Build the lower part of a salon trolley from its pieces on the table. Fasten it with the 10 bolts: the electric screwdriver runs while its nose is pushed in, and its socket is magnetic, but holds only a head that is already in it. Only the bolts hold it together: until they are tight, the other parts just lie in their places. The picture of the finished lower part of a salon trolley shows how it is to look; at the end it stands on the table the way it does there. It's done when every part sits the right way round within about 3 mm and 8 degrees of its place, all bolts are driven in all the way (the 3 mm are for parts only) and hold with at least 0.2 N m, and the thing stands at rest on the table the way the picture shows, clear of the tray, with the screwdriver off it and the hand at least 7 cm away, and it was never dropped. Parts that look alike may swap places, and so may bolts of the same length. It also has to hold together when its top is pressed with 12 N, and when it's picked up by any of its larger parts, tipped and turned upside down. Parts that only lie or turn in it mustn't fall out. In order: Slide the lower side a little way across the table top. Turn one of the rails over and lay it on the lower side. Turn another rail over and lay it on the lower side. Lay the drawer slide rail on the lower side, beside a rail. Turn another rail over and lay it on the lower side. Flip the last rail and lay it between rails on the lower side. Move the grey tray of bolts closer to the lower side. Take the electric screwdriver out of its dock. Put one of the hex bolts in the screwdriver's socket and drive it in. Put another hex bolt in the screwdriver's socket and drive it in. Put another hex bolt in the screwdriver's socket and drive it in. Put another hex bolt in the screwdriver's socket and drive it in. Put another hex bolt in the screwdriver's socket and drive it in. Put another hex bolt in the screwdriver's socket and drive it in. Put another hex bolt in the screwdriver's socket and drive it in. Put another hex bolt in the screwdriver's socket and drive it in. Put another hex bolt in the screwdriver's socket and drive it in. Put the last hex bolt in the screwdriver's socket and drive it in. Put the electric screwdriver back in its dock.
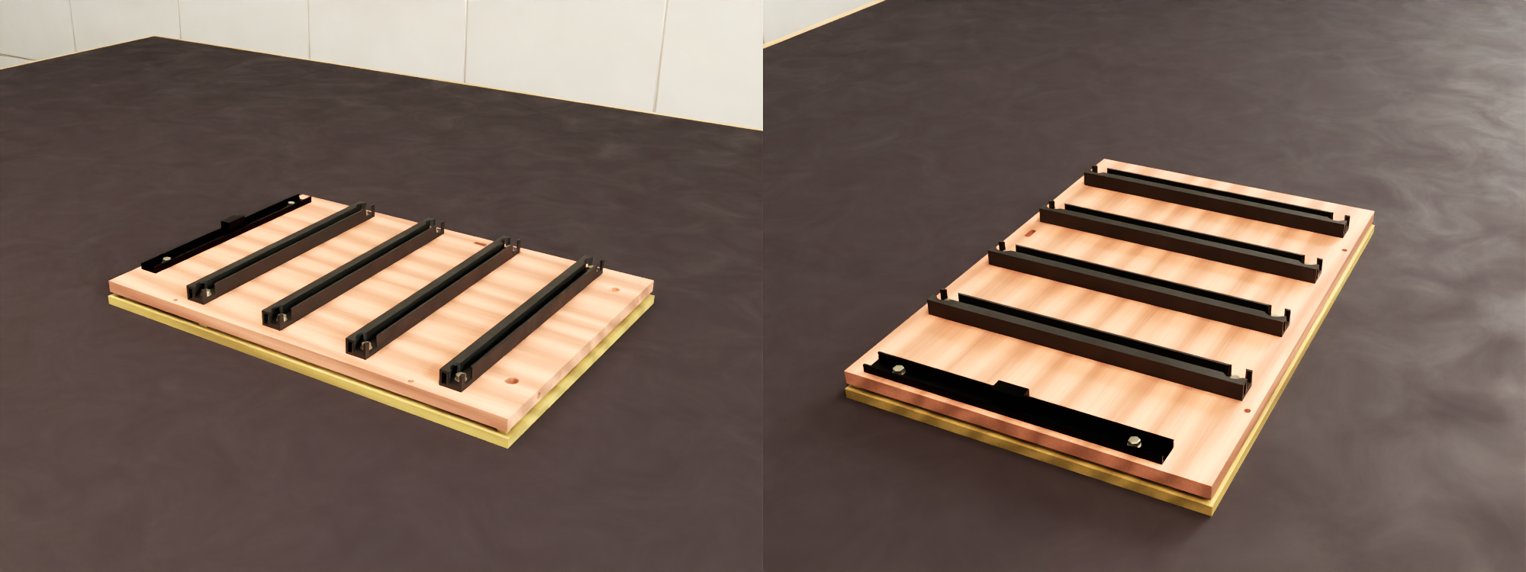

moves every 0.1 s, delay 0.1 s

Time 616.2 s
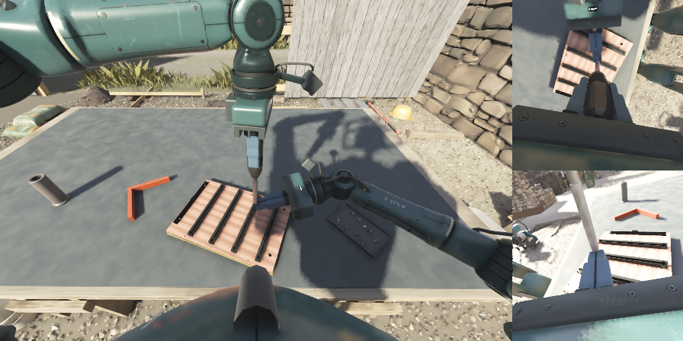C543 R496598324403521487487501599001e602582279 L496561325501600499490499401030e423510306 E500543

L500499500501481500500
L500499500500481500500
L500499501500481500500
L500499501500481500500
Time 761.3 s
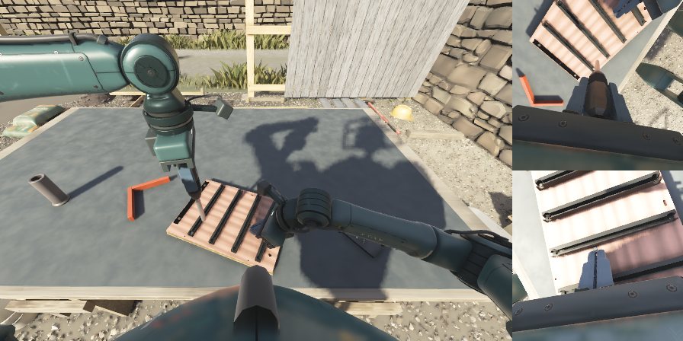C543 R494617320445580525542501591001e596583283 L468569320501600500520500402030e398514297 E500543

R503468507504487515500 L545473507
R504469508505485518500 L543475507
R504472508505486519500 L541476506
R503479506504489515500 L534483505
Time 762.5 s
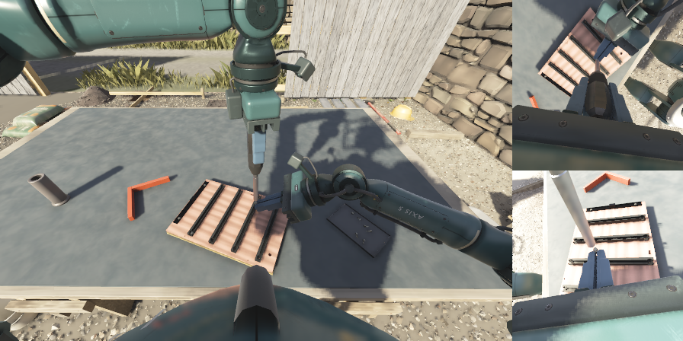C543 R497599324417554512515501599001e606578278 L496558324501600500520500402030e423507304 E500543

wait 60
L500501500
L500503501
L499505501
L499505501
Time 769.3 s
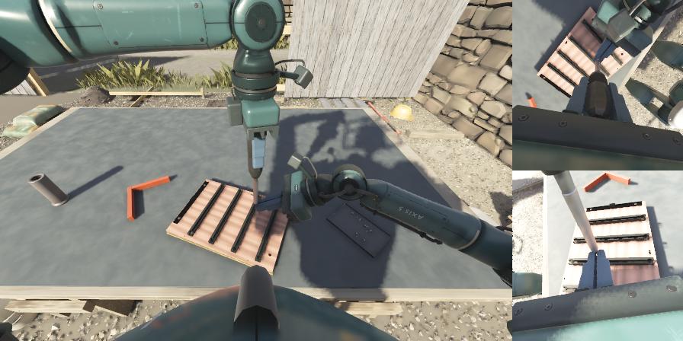C543 R497599324417554512515501599001e606578278 L496561325501600500520500402030e423508305 E500543

L500501500500514500500
L500500499500516500500
L500500500500511500500
L500499500500498500500
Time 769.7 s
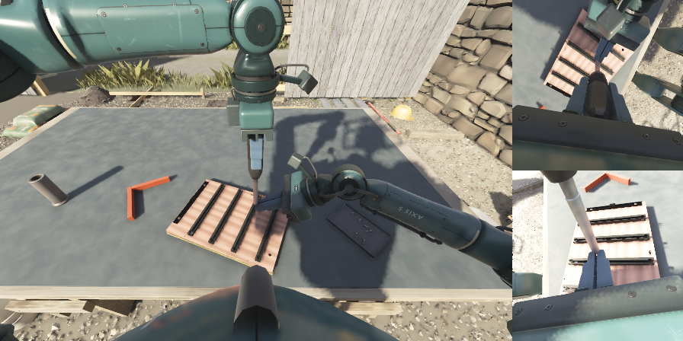C543 R497599324417554512515501599001e606578278 L496562325501600500501500400030e423510306 E500543

L500499500500487500500e501494498
L500499500500482501500
L500499500500481501500
L500499500500480500500
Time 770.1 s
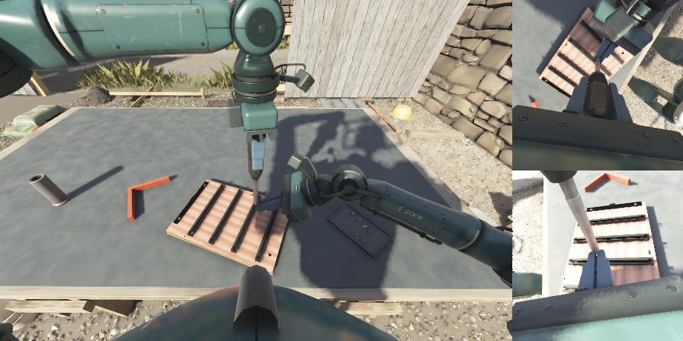C543 R497599324417554512515501599001e606578278 L496562325500600500522500402030e423508305 E500543

L499499500500480500500
L500499500500480500500
L500500500500481500500e501493497
L500499500500481500500
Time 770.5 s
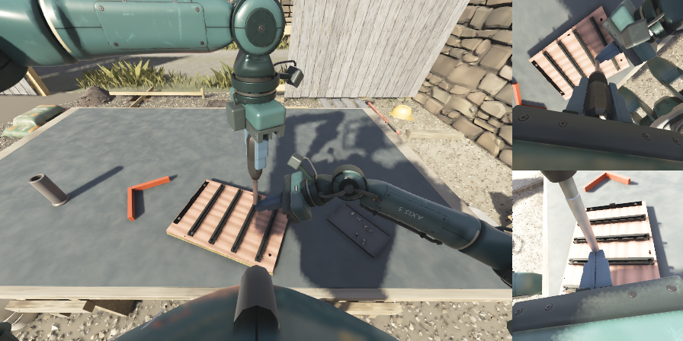C543 R497599324417554512515501599001e606578278 L496562325501600500549500413030e423507304 E500543

L500499500500481500500
L500499500500481500500
L500499500500481500500
L500499500499481500500
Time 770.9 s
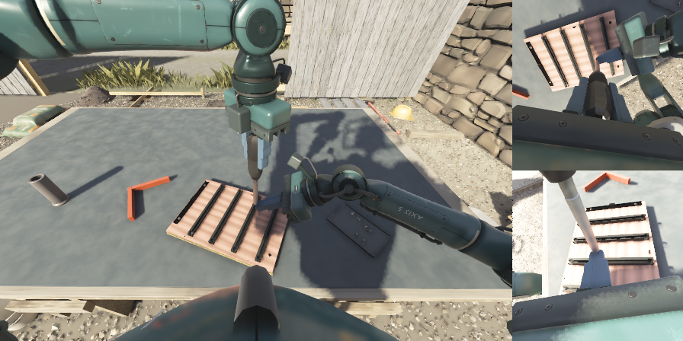C543 R497599324417554512515501599000e606578278 L496562325500600501568500427030e423505304 E500543

L500499500500481500500
L500500500500481500500e502493497
L500499500500481500500
L500499500500481500500
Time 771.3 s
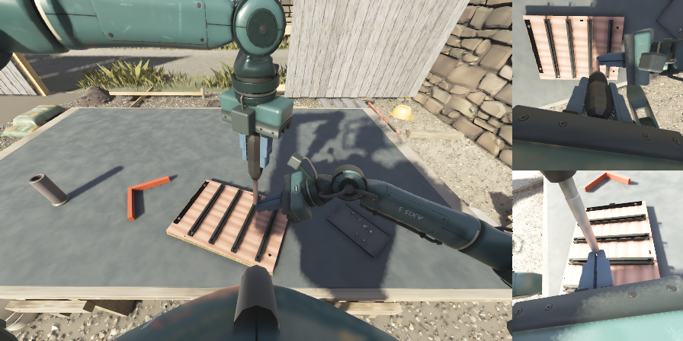C543 R497600324417554512515501599000e606578278 L496562325500600500588500452030e424503303 E500543

L500500500500486500500
R500499499 L500500500499500500500
L500501500500509500500
L500501500500508500500
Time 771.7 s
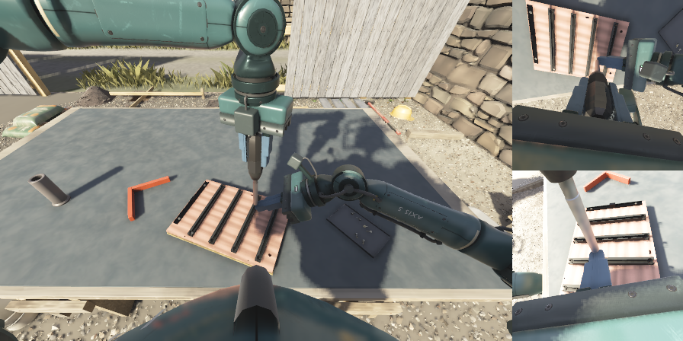C543 R497600324417554512515501599000e606578278 L496562325500600500591500458030e424502302 E500543

hold
hold
hold
hold
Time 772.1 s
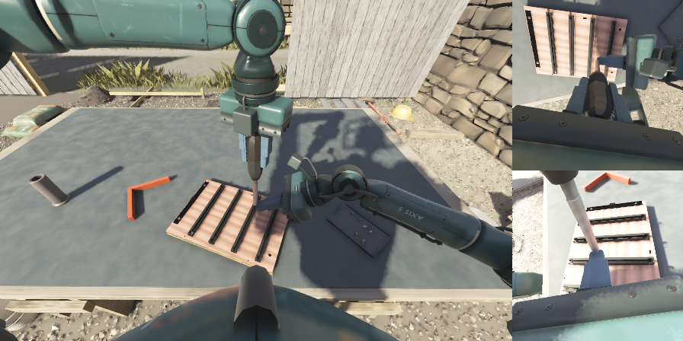C543 R497600324417554512515501599000e606578278 L496563325500600500589500454030e424503303 E500543

hold
hold
hold
hold
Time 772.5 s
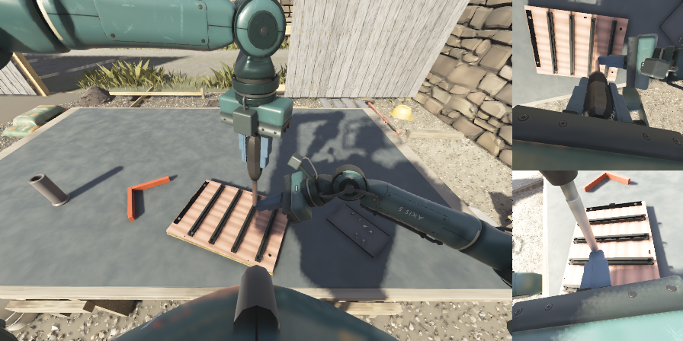C543 R497599324417554512515501599000e606578278 L496563325499600500589501454030e424503303 E500543

R499501500
R499501500
hold
hold
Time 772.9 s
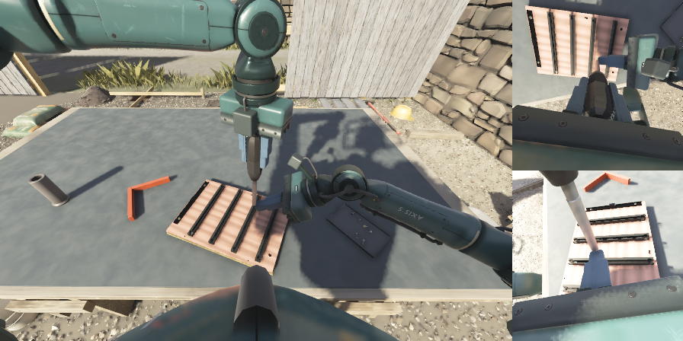C543 R497599324417554512515501599000e606578278 L496563325499600500589501454030e424503303 E500543

hold
L501498500
L501496500
R500500500 L500499500500500500500
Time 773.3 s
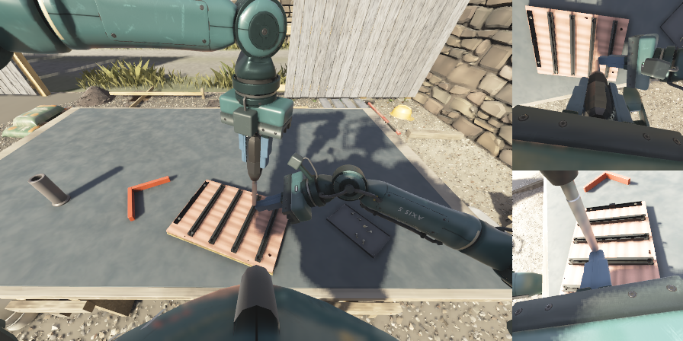C543 R497599324417554512515501599000e606578278 L496563325499600500589501454030e424503303 E500543

hold
hold
hold
hold
hold
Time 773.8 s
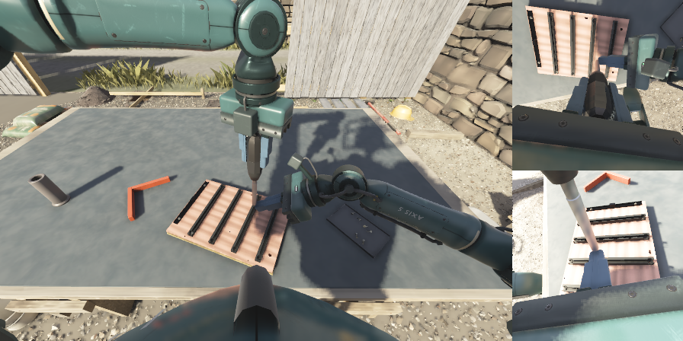C543 R497599324417554512515501599000e606578278 L496563325499600500589501454030e424503303 E500543

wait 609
R502500500499501500500 L499498500
R506501500498504498500 L495496500
R513502500496508496516 L488491500
R523504500492513493500 L479485500500500499500
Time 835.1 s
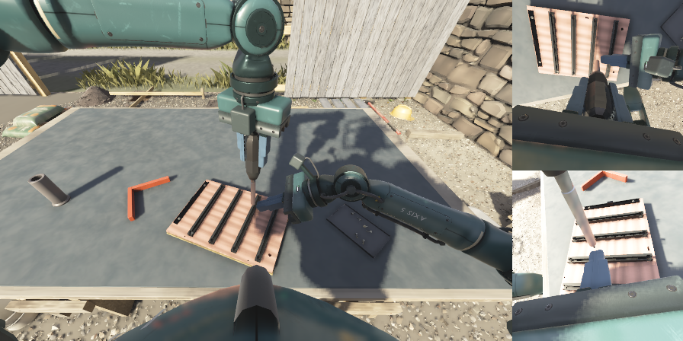C543 R499600324419557515521503598000e607576277 L493561325499600500589501454030e422503302 E500543

R533506501488518491500 L472480499
R541508501486523489500 L469478499
R545510500484526487500 L472479499500500500500e476494486
R546510500483527487500 L480485499
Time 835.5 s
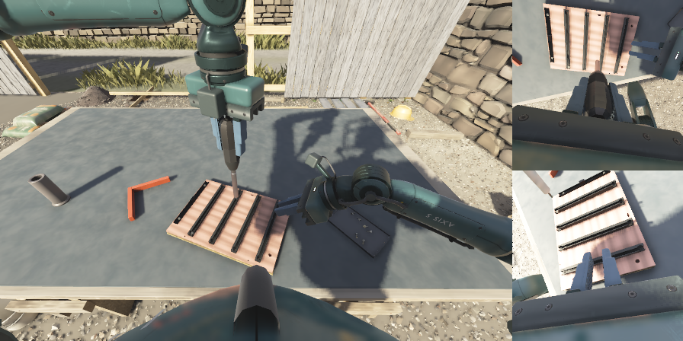C543 R515603325435572525550516585016e615571272 L482553325500600500589500454030e411501298 E500543

R548510500483527487500 L488491500500500500500
R548510499484526486500 L495496500
R548510498483526486500
R547509497483527487500
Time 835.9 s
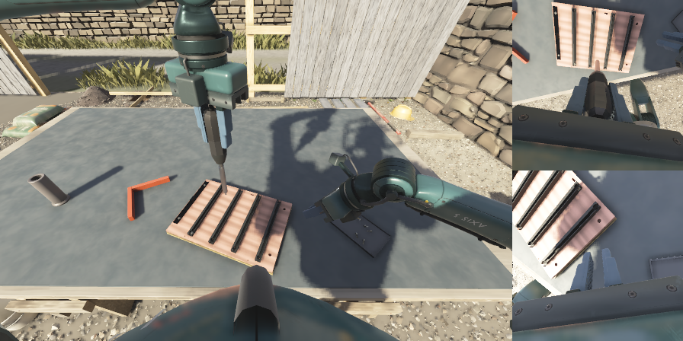C543 R535607324461588526581520555016e619565268 L478551325500600500589500454030e409500296 E500543

R548509496483527487500
R548508496483526486500
R546508496484525486500
R543509496485524487500
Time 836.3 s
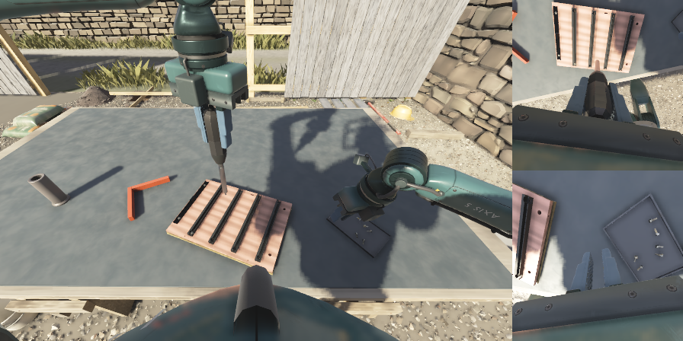C543 R555610323486598513598511516016e620562268 L478551325500600500589500454030e409500296 E500543

R536511496487521490500e500495502
R526513496490515493500
R516514497494509495500
R507513499
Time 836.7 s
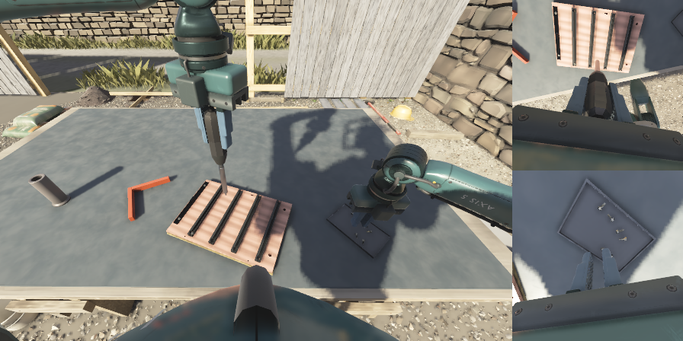C543 R566615321499600501600501493016e620561268 L478551325500600500589500454030e409500296 E500543

R501508500
hold
R500501500500500500500
hold
R500500500
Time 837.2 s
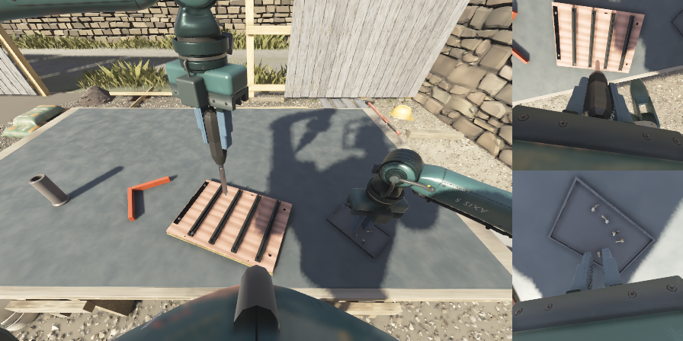C543 R567618321500600500600500491016e620562268 L478551325500600500589500454030e409501296 E500543

hold
hold
hold
hold
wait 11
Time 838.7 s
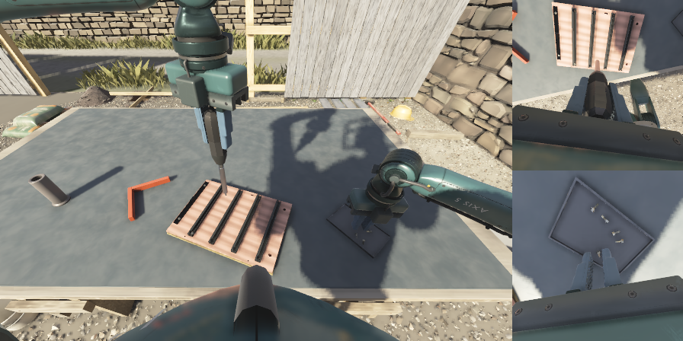C543 R567618321500600500600500492016e620562268 L478551325500600500589500454030e409501296 E500543

hold
hold
hold
hold
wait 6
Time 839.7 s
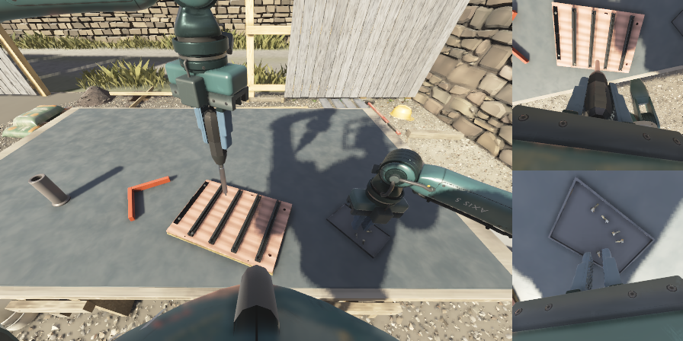C543 R567618321500600500600500492016e620562268 L478551325500600500589500454030e409501296 E500543

hold
hold
hold
hold
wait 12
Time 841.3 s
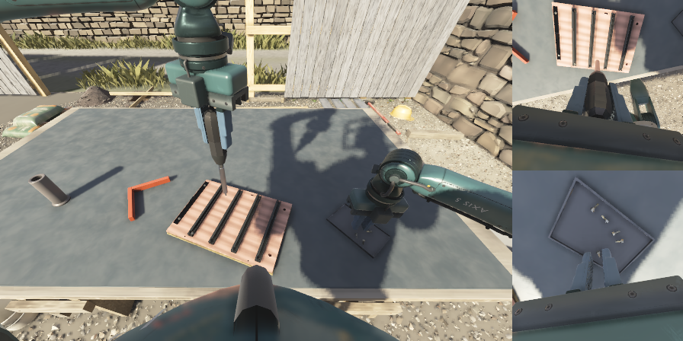C543 R567618321500600500600500492016e620562268 L478551325500600500589500454030e409501296 E500543

hold
hold
hold
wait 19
R500502500500500500497
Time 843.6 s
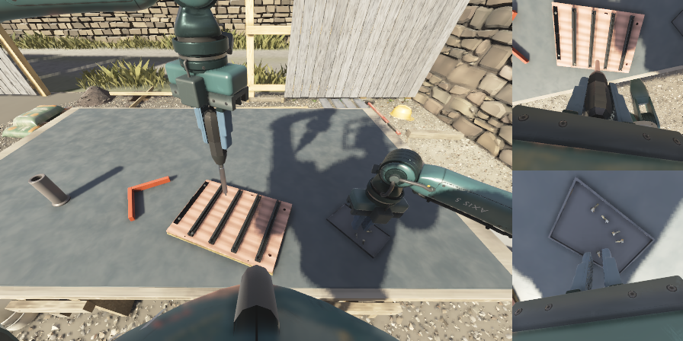C543 R567618321500600500600500492016e620562268 L478551325500600500589500454030e409501296 E500543

R500507500500499500507
R500511500
R500510500
R500508499
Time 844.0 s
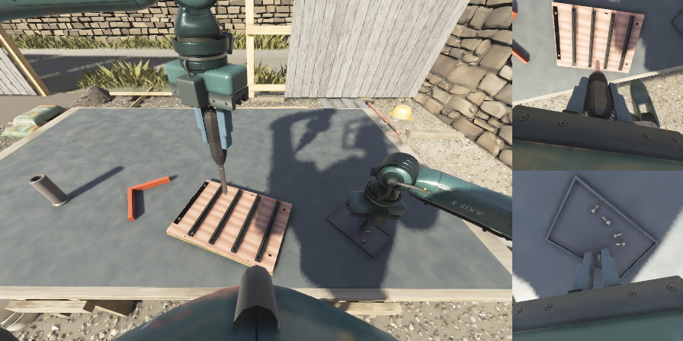C543 R567621321500600500600500492013e620563268 L478551325500600500589500454030e409501296 E500543

R500509500
R500509500
R500506500
hold
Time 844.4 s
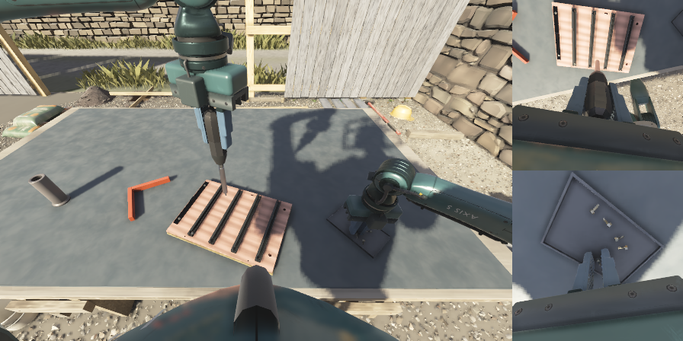C543 R567625321500600500600500492013e619564268 L478551325500600500589500454030e409501296 E500543

R500501500
R500500500500500500494
hold
hold
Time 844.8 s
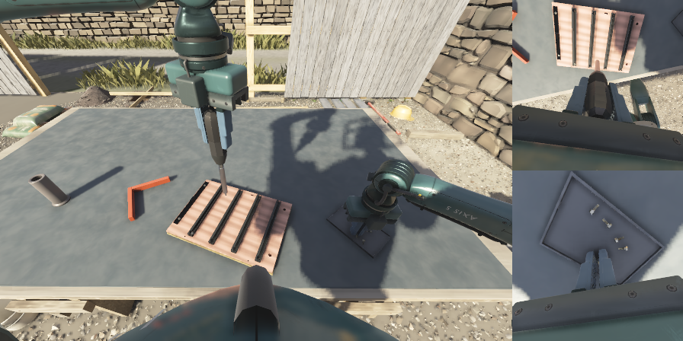C543 R567625321500600500600500492006e619565268 L478551325500600500589500454030e409501296 E500543

hold
R499500500500499500497
hold
R500500500500500500500
R501500501
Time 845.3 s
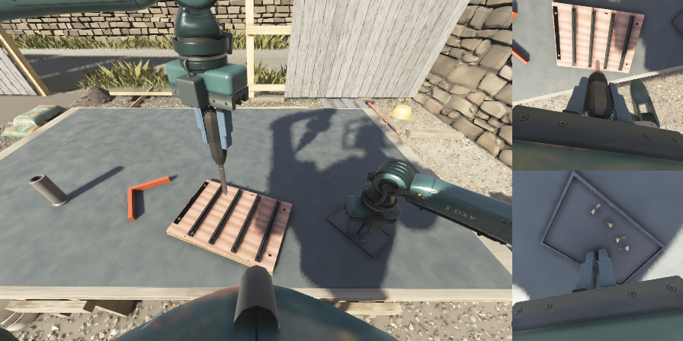C543 R566625321500600500600500493006e619565268 L478551325500600500589500454030e409501296 E500543

R501499502
R502499505
R504498508
R506500510
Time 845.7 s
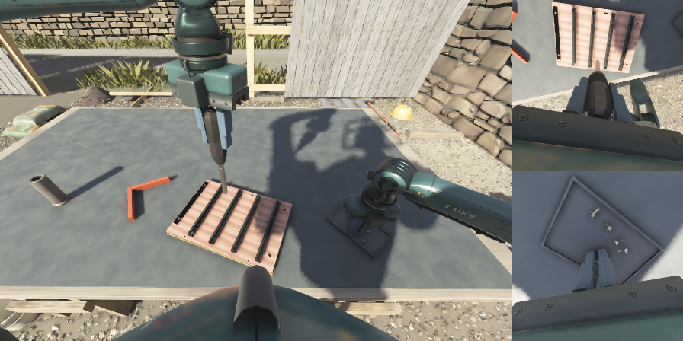C543 R567625323500600500600500493006e619565268 L478551325500600500589500454030e409501296 E500543

R505501509
R503501506
R502501503500500500510
hold
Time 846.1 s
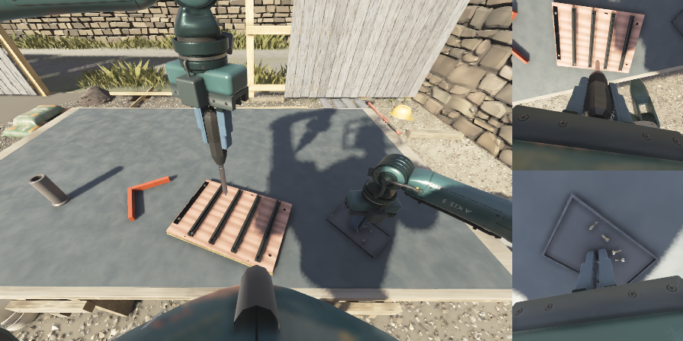C543 R569625326500600500600500493011e618565269 L478551325500600500589500454030e409501296 E500543

hold
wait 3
R500499500
R500497500
R500493499
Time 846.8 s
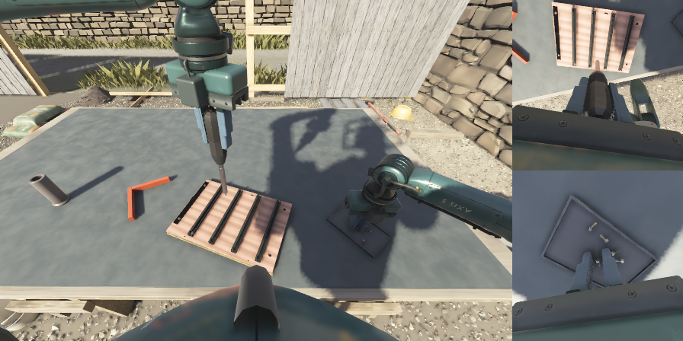C543 R569625326500600500600500493016e618565269 L478551325500600500589500454030e409501296 E500543

R500489495
R499486490
R499488487
R499491488
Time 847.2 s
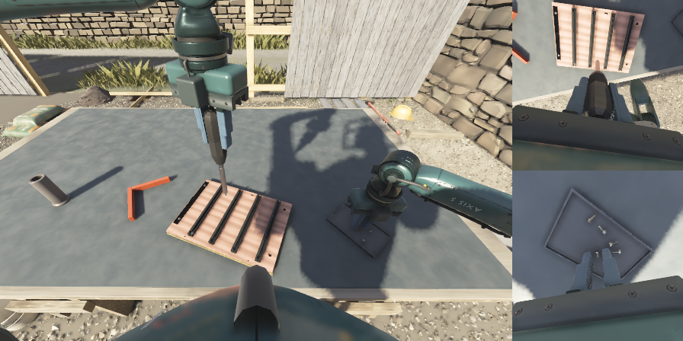C543 R569620322500600500600500493016e620563268 L478551325500600500589500454030e409501296 E500543

R500495493
hold
hold
hold
hold
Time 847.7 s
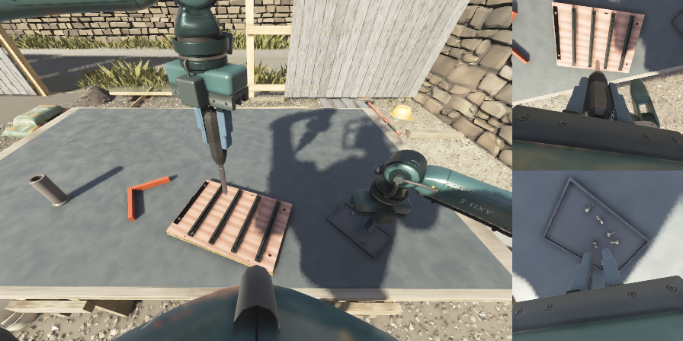C543 R569618321500600500600500493016e621562267 L478551325500600500589500454030e409501296 E500543

hold
hold
hold
hold
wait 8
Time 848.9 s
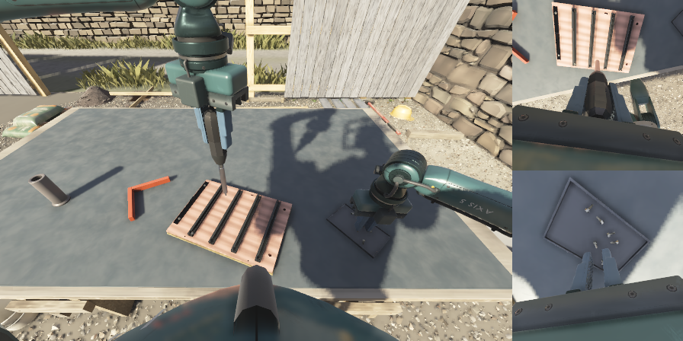C543 R569618321500600500600500493016e621562267 L478551325500600500589500454030e409501296 E500543

hold
hold
hold
hold
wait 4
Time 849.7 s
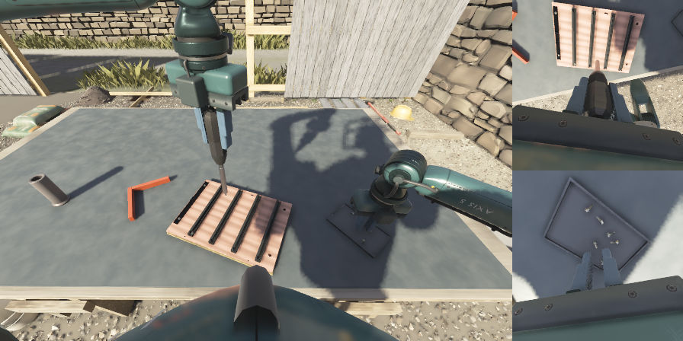C543 R569618321500600500600500493016e621562267 L478551325500600500589500454030e409501296 E500543

hold
hold
hold
hold
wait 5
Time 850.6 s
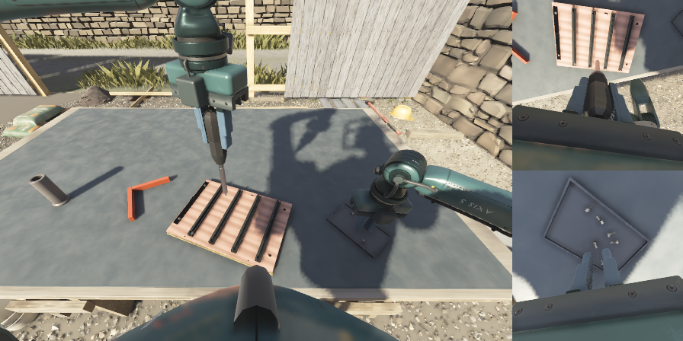C543 R569618321500600500600500493016e621562267 L478551325500600500589500454030e409501296 E500543

hold
hold
hold
hold
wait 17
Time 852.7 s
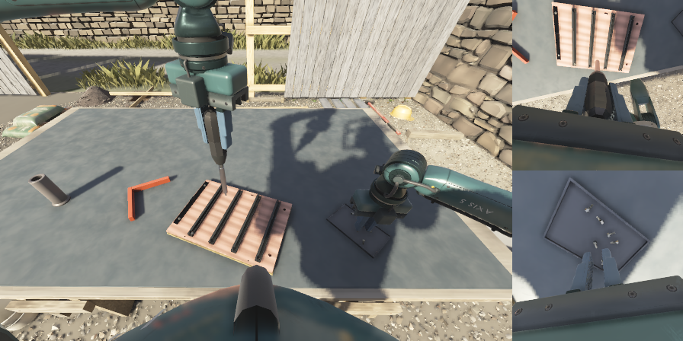C543 R569618321500600500600500493016e621562267 L478551325500600500589500454030e409501296 E500543

hold
hold
hold
hold
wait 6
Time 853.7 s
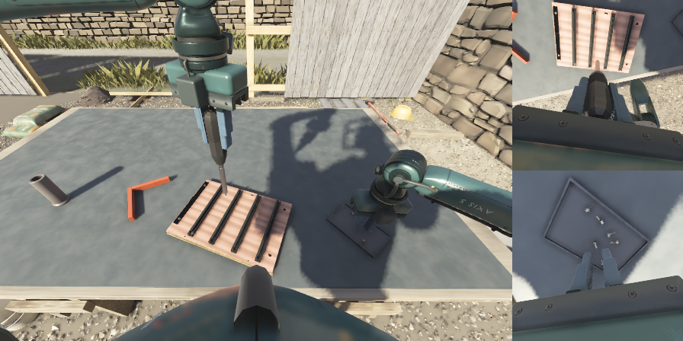C543 R569618321500600500600500493016e621562267 L478551325500600500589500454030e409501296 E500543

hold
hold
hold
hold
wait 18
